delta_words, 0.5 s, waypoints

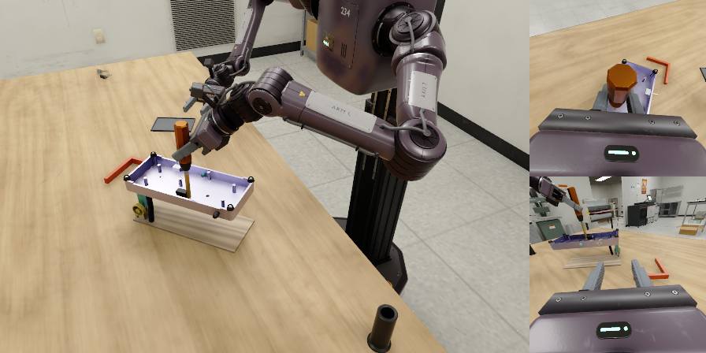R -220 624 1179, -35 11 -93, -94 1 35, 50. L -191 527 797, -76 64 9, 12 0 99, 29. Base. Camera 782, 0 60 80, 100 0 0

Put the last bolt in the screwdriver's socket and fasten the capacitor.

R right 0 L right 0 tipaway 0 close 9 B500500500
